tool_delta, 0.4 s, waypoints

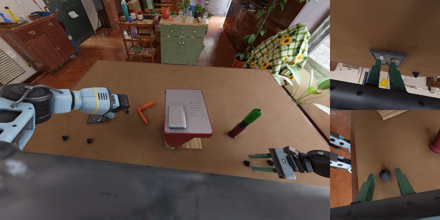R 425 575 121, -73 66 15, 21 1 98, 44. L -384 569 402, -76 65 9, -12 0 -99, 19. Base. Camera 603, 0 79 61, 100 0 0

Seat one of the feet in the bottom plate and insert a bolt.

R500498516 L500500500 B500500500
